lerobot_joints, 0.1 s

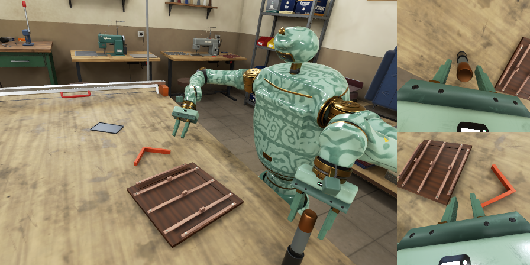R joints 86 68 -81 127 77 -52 -144, 528 -191 116, 52 48 -70, 68 -73 0, 30. L joints 100 79 -69 108 126 -120 89, 492 446 203, 20 7 -98, 34 -94 0, 56. Torso joints 206. Base. Camera 905 653 598, -44 -78 -45, -89 46 8
{"right_j1.pos": 85.5, "right_j2.pos": 68.5, "right_j3.pos": -80.9, "right_j4.pos": 127.3, "right_j5.pos": 77.0, "right_j6.pos": -51.7, "right_j7.pos": -143.9, "right_grip.pos": 27, "left_j1.pos": 99.8, "left_j2.pos": 79.1, "left_j3.pos": -69.2, "left_j4.pos": 108.4, "left_j5.pos": 125.8, "left_j6.pos": -120.4, "left_j7.pos": 88.6, "left_grip.pos": 51, "t1.pos": 206.0, "forward.pos": 0.0, "left.pos": 0.0, "turn_left.pos": 0.0}

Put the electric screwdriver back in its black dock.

{"right_j1.pos": 85.5, "right_j2.pos": 68.5, "right_j3.pos": -80.9, "right_j4.pos": 127.3, "right_j5.pos": 77.0, "right_j6.pos": -51.7, "right_j7.pos": -143.9, "right_grip.pos": 27, "left_j1.pos": 105.8, "left_j2.pos": 76.3, "left_j3.pos": -68.5, "left_j4.pos": 105.3, "left_j5.pos": 133.9, "left_j6.pos": -130.5, "left_j7.pos": 94.2, "left_grip.pos": 51, "t1.pos": 206.1, "forward.pos": 0.0, "left.pos": 0.1, "turn_left.pos": 0.0}
